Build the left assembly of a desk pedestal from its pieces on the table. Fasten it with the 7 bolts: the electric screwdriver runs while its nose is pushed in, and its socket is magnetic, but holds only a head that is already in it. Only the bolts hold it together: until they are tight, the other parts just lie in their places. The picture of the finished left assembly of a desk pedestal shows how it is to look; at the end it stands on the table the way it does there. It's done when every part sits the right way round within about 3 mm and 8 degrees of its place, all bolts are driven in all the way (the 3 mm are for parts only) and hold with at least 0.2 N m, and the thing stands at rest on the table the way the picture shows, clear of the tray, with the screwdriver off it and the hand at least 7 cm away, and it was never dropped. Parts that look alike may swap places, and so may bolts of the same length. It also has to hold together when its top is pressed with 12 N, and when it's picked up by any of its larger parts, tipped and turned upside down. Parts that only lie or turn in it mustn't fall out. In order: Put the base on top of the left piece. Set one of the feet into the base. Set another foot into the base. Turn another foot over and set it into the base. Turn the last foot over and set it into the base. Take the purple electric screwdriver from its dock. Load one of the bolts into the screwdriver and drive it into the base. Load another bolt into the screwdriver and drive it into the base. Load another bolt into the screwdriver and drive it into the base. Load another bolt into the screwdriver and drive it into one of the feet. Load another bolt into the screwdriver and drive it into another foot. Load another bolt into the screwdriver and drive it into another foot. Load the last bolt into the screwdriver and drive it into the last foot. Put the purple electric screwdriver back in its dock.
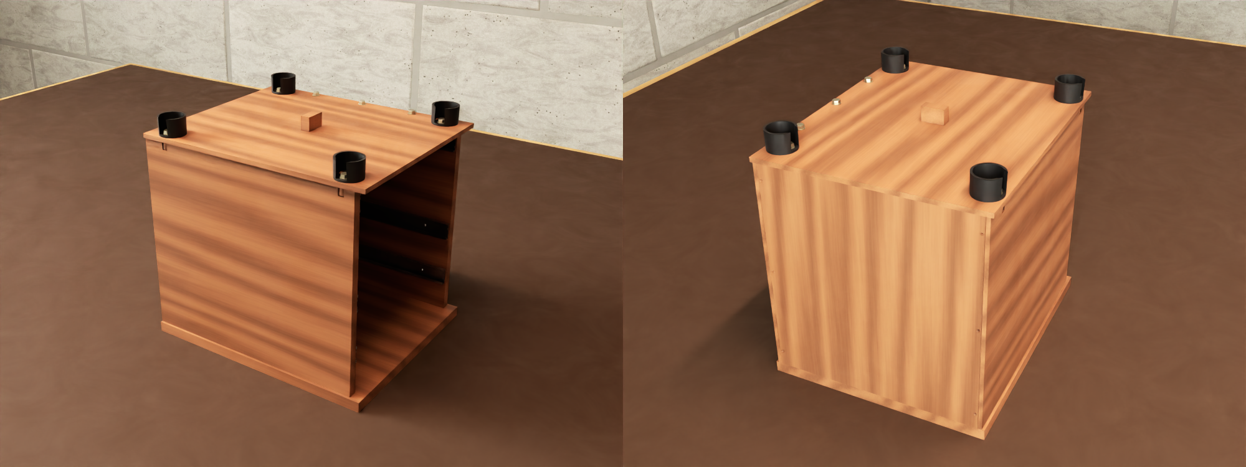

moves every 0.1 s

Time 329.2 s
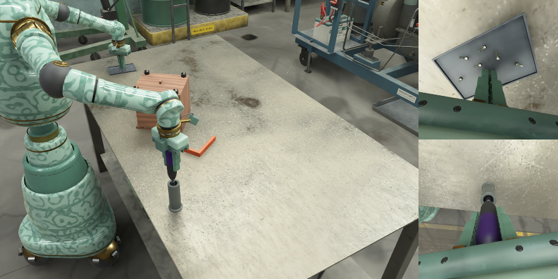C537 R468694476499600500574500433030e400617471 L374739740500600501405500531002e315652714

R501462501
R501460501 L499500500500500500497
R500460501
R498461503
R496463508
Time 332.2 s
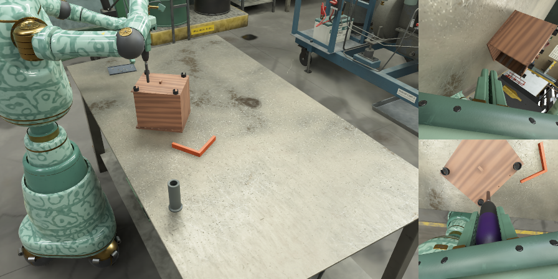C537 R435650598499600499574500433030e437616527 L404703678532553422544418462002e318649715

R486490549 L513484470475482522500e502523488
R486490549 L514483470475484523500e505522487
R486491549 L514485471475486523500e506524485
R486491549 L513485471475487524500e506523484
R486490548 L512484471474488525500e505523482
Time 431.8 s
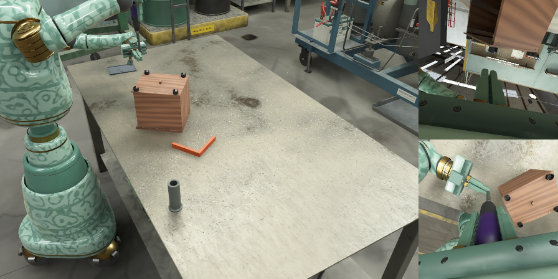C537 R420641651499600500590500457030e422596579 L419684648539503408592501539002e325678691

L501494501
L501494501
L501494501
L501494500
L500494500
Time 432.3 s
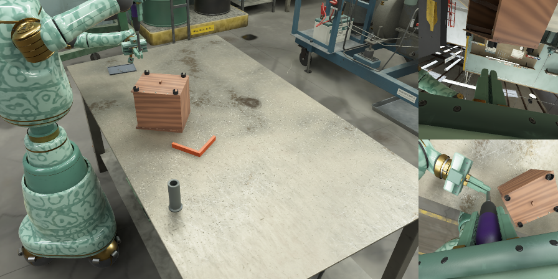C537 R420641651499600500590500457030e422596579 L420681649539502408592501539002e326677692

L499494500
L499494500
L500494499
L500494499
R499499500 L500493499
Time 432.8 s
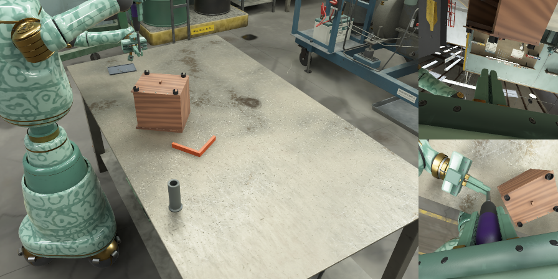C537 R420641650500600499590500457030e422596579 L420679649539503408592501539002e326676693

L499493500
L499492499499500500509
L500492499
L500492499
R499499499500500500500 L499499499500500500500
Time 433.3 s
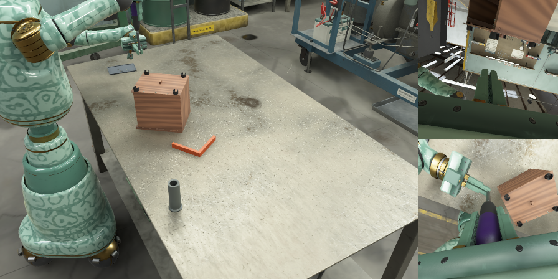C537 R420640651500600499590500457030e421596580 L420676649539503408592501539003e326675694

hold
L500500500499500499500
R500501500
hold
hold
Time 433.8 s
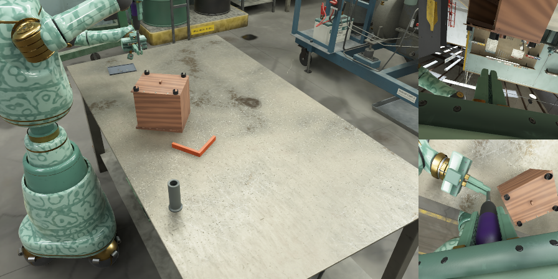C537 R420640651500600499590500457030e421595580 L420677649539503408592501539003e326676694

hold
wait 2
L499499499500500500515
L499499499500500500510
hold
hold
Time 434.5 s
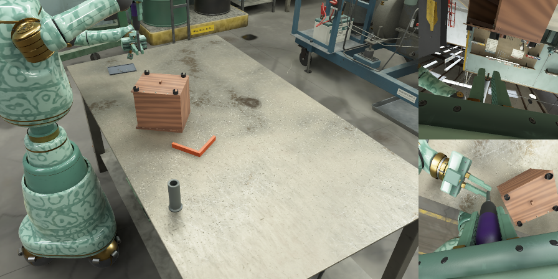C537 R420640651500600499590500457030e421596580 L420677649539503408592501539013e326676694

R500495499 L497501505
R500489498500502500500 L493503514
R502491493500504500500 L488509525507501497500
R506502485500507500500 L482518534519502493500
R511512477500510500500 L479526539528503490500
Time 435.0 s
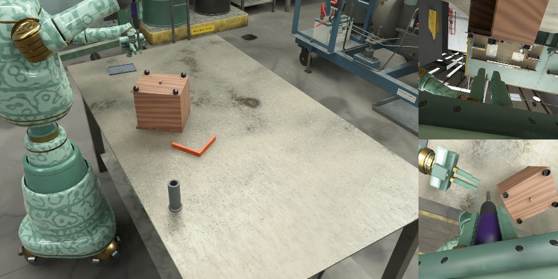C537 R421639648500600499588500452030e423594577 L415681658539512409592492538013e322673698

R514518472500513500500 L477531542532505489500
R514518473500513500500 L476533544533508490500
R513515477500511500500 L476532544533511491500
R511512482500508500500 L476533544532513491500
R507508486499506500500 L477533544532514492500
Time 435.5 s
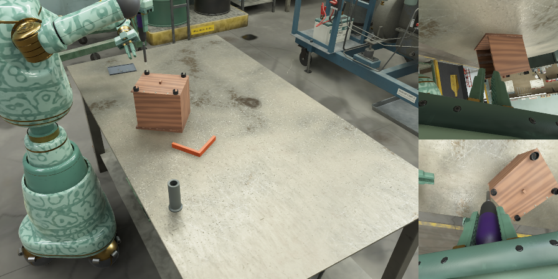C537 R428647636500600500577500436030e430597564 L403698681532555423591460509013e315666706

R503504491499504500500 L476532545532515494500
R501501496500502500500 L475530547531517495500e492494505
L474530547530519497500
L475530547530520499500
L476530547529521500500
